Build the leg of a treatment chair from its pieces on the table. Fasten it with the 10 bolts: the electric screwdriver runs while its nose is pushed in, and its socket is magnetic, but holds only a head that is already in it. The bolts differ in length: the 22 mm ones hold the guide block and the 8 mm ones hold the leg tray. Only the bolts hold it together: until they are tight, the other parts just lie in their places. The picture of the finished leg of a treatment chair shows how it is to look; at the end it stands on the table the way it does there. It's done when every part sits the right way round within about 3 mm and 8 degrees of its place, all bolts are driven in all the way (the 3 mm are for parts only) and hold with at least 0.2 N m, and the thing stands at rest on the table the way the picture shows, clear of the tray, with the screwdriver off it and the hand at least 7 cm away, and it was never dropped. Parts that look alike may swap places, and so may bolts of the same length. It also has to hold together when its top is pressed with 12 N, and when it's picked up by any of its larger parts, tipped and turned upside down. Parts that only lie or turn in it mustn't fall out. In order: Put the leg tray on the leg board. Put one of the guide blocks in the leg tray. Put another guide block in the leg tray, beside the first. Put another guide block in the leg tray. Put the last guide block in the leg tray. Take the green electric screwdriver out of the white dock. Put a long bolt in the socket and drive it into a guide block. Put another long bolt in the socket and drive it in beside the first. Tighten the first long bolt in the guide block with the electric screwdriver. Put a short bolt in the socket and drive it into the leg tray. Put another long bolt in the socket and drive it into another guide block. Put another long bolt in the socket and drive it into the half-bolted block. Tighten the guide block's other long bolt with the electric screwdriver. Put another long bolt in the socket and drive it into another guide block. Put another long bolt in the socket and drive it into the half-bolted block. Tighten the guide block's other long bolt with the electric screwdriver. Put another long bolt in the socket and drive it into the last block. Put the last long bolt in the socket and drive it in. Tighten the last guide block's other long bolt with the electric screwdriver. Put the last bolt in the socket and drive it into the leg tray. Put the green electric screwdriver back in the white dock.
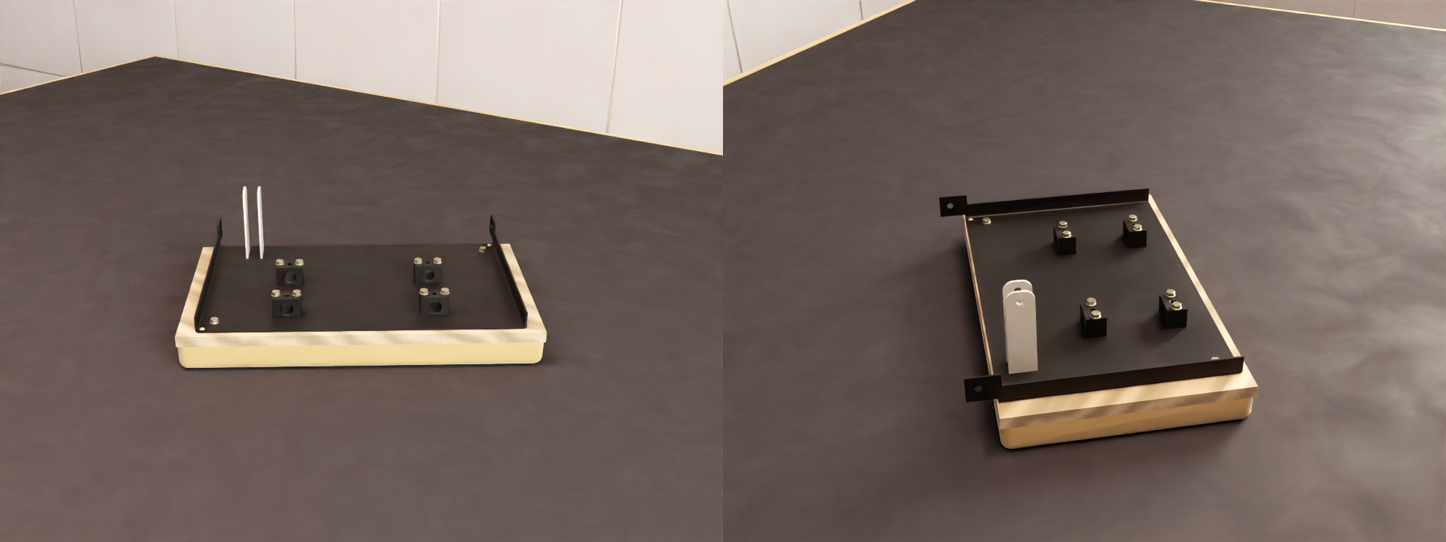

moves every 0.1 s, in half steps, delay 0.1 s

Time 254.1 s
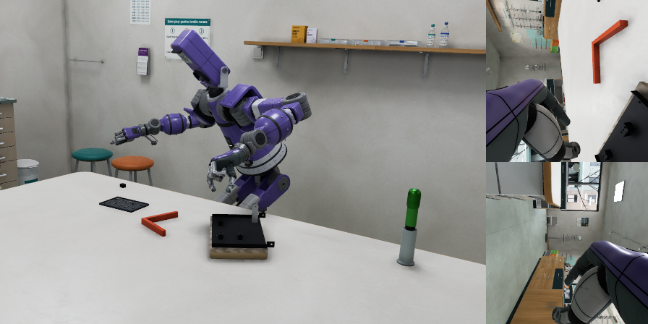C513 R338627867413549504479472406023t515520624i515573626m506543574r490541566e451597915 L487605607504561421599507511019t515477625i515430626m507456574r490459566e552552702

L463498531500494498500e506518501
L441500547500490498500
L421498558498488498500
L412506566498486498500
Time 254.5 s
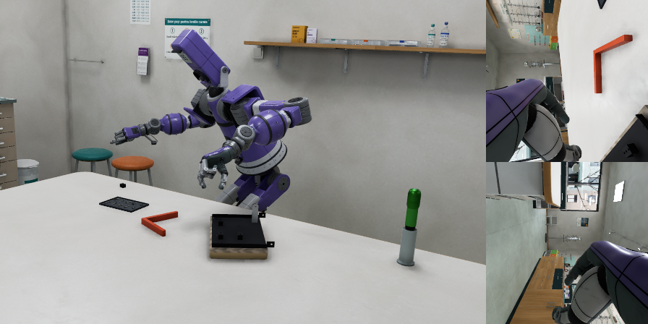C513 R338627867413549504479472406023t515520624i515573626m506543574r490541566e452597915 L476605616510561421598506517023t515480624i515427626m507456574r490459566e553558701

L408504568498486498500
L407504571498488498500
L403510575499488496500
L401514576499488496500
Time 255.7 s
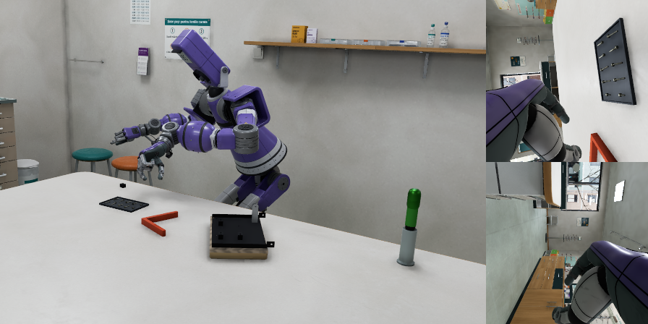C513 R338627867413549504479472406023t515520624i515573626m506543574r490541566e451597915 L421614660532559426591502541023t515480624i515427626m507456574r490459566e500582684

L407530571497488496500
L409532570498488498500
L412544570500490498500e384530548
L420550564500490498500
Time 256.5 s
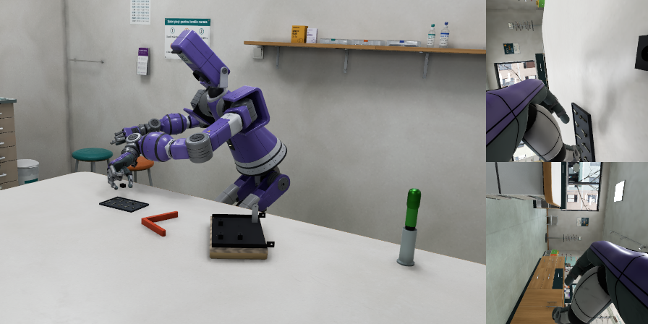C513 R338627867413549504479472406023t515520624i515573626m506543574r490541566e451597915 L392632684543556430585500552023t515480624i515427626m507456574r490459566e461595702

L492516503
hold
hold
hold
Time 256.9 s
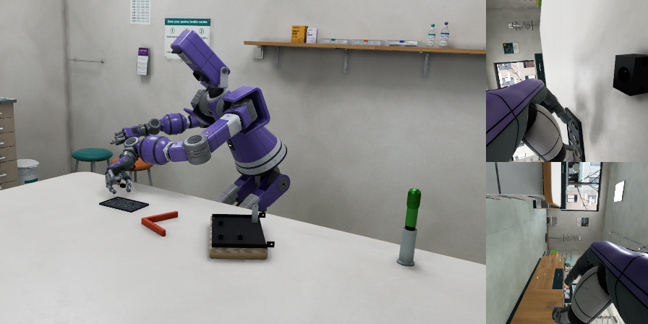C513 R338627867413549504479472406023t515520624i515573626m506543574r490541566e451597915 L391634684543557430585500552023t515480624i515427626m507456574r490459566e460596703

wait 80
L500496500
L498488502500504500500
L493472505500512500500
L477454510500528500500e508472478
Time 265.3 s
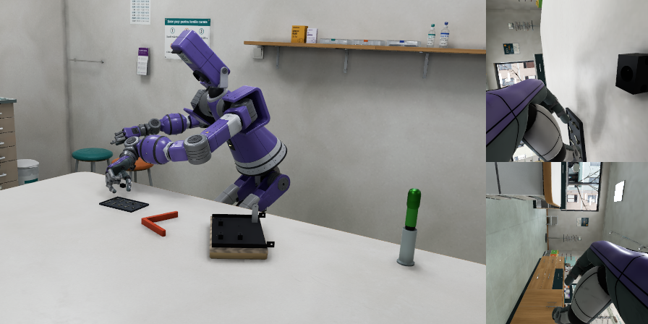C513 R338627867413549504479472406023t515520624i515573626m506543574r490541566e451597915 L391632684542557429586500551023t515480624i515427626m507456574r490459566e461595702

L462446515500542500500
L451454521500556500500
L443470522500566500500
L437488525500572500500e532480476
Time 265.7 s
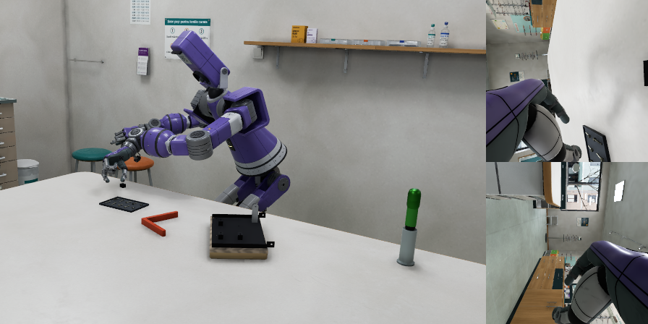C513 R338627867413549504479471406023t515520624i515573626m506543574r490541566e451597915 L382623688517556419598500521023t515480624i515427626m507456574r490459566e465590697

L433506526502572500500
L435522523502570500500
L440538516502564500500
L451550512500552502500
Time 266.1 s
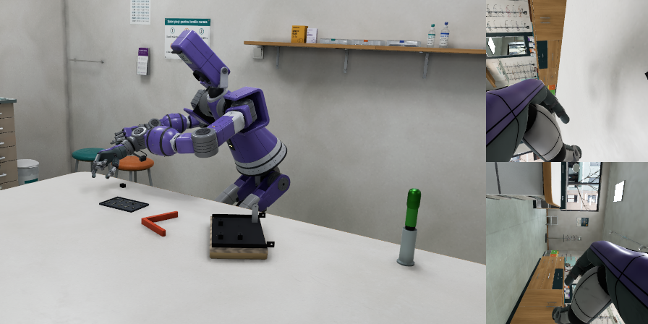C513 R338627867413549504479472406023t515520624i515573626m506543574r490541566e451597915 L367624693478557421596499472023t515480624i515427626m507456574r490459566e469588694

L467550510500536502500
L485538507502518500500
L492524503
L498512500500502500500
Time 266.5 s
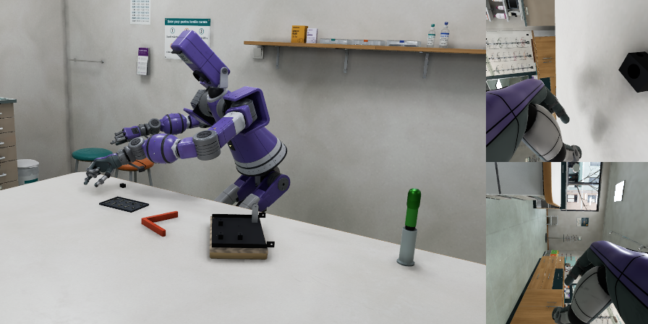C513 R338627867413549504479472406023t515520624i515573626m506543574r490541566e451597915 L361633695462557427588499453023t515480624i515427626m507456574r490459566e469590694

Le500496498
hold
hold
L500500500
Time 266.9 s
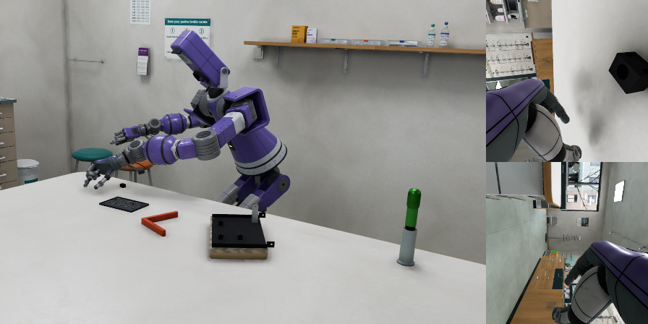C513 R338627867413549504479472406023t515520624i515573626m506543574r490541566e451597915 L360634695461557427588499452023t515480624i515427626m507456574r490459566e469590694

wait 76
L500492500
L500480500
L500458498
L500440498
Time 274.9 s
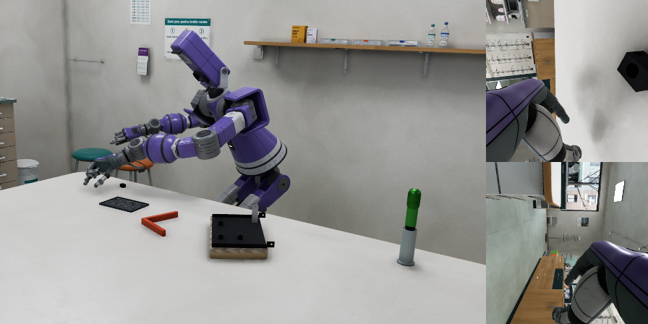C513 R338627867413549504479472406023t515520624i515573626m506543574r490541566e451597915 L360630695461557427588499452023t515480624i515427626m507456574r490459566e469588693

L498424500
L498416498
L500416500e498450490
L500420500
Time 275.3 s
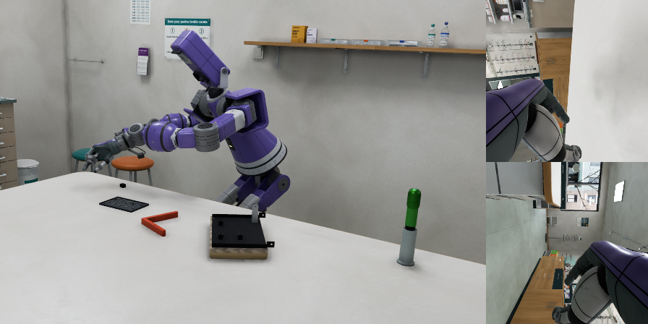C513 R338627867413549504479472406023t515520624i515573626m506543574r490541566e451597915 L360613694461557427588500452023t515480624i515427626m507456574r490459566e469579691

L500436502
L498456502
L500480502
hold
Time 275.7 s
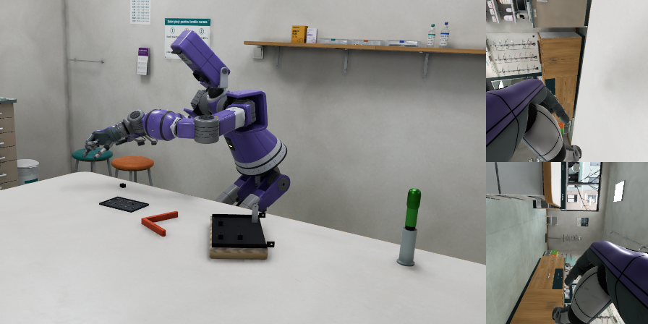C513 R338627867413549504479472406023t515520624i515573626m506543574r490541566e451597915 L360604695461557427588499452023t515480624i515427626m507456574r490459566e469574691

hold
hold
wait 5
B503503503
B508509509
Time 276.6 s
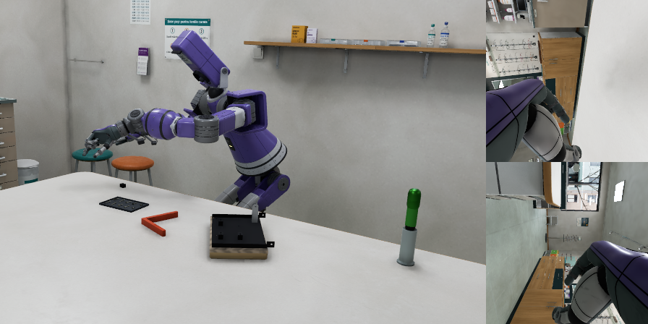C513 R338627866413549504479471406023t515520624i515573626m506543574r490541566e451597915 L360603694461557427588499453023t515480624i515427626m507456574r490459566e469574690

B516517517
B522525524
B527531529
B529534532
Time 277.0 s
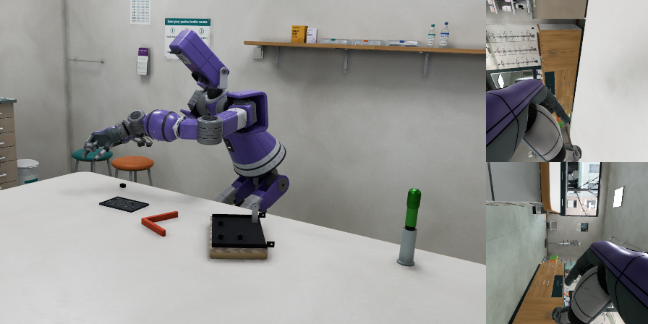C513 R333627844413549499485471405023t515520624i515573626m506543574r490541566e443597899 L366603674466557425591499458023t515480624i515427626m507456574r490459566e475574677

B529534532
B527531530
B522525524
B517519518
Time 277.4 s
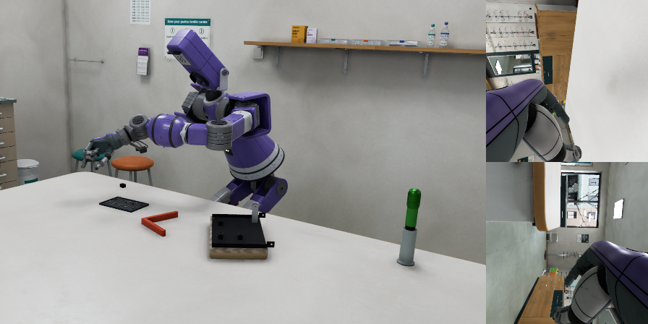C513 R329627813413549492493472404023t515520624i515573626m506543574r490541566e433597878 L376604646472557423594499466023t515480624i515427626m507456574r490459566e484574659

B509511511
hold
hold
hold
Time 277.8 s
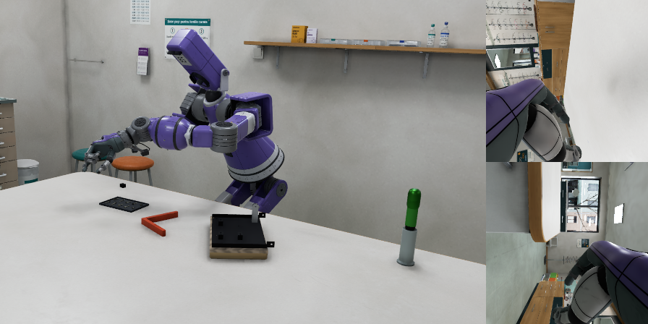C513 R328627807414549490495472404023t515520624i515573626m506543574r490541566e432597873 L379603641474557422595499468023t515480624i515427626m507456574r490459566e487574655

hold
hold
hold
hold
hold
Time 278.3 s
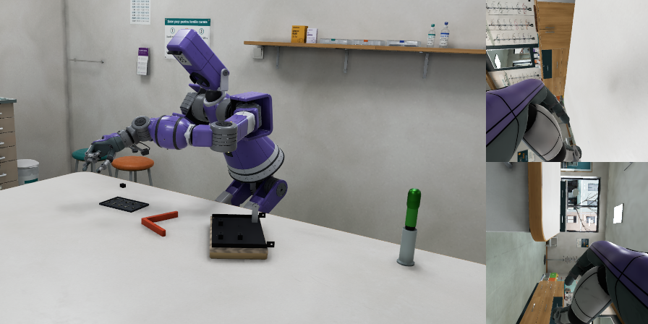C513 R328627807414549490495472404023t515520624i515573626m506543574r490541566e432597873 L378604641474557422595499468023t515480624i515427626m507456574r490459566e486574655

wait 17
L501498504504502499500
L500492512511502496500
L503488530525506492500
L503488552542510485500
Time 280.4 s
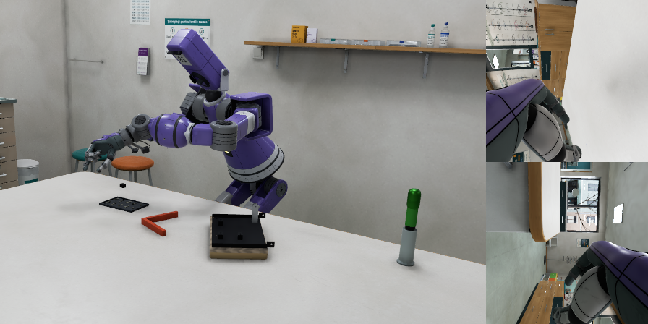C513 R328627807414549490495472404023t515520624i515573626m506543574r490541566e432597873 L379603644474564428594499466023t515480624i515427626m507456574r490459566e486572655

L504492572553514479500
L503498587560516473500
L504506595562516471500
L505512601562516471500
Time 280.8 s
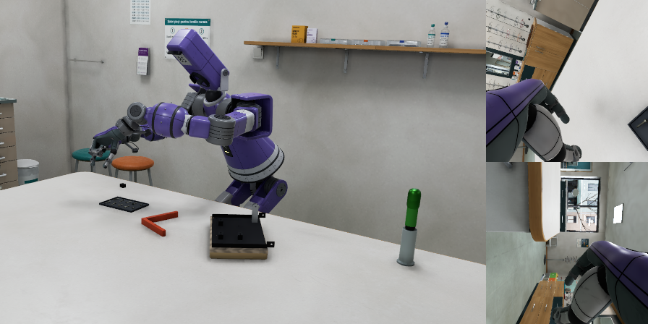C513 R328627807414549490495472404023t515520624i515573626m506543574r490541566e432597873 L380603662482590460590499456023t515480624i515427626m507456574r490459566e482568656

L503518603560516470500
L501524599557516468500
L498532598555516466500e444522528
L500536597553516467500
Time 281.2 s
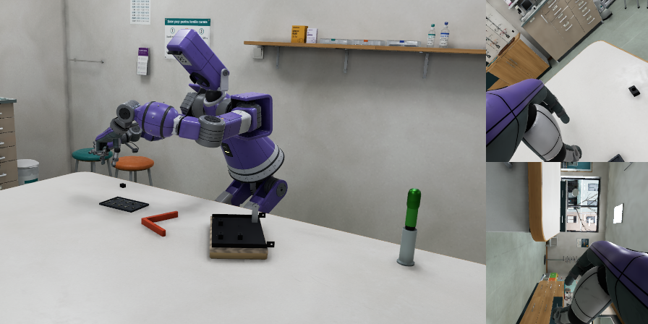C513 R328627807414549490495472404023t515520624i515573626m506543574r490541566e432597873 L382608684502600501584499445023t515480624i515427626m507456574r490459566e472572661

L500544597551514467500
L499552591549514465500
L496562586545512466500
L495568580541512469500
